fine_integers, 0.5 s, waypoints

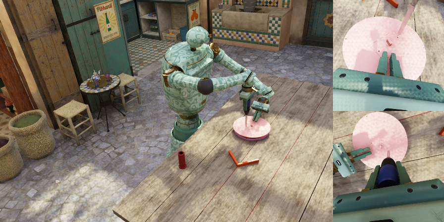R 513 -56 197, 0 1 -100, -1 -100 -1, 37. L 537 30 56, -2 -82 -58, -100 2 1, 8. Base. Camera 1136 -1468 1173, -57 62 -54, 78 62 -11
51319,-5644,19713,-31345,234,-25,3710,53680,3029,5602,16307,-16516,8395,825,0,0,0

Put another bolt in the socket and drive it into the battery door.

51351,-5683,19487,-31348,232,-16,2037,53759,3127,4966,16320,-16507,8421,912,0,-2,0
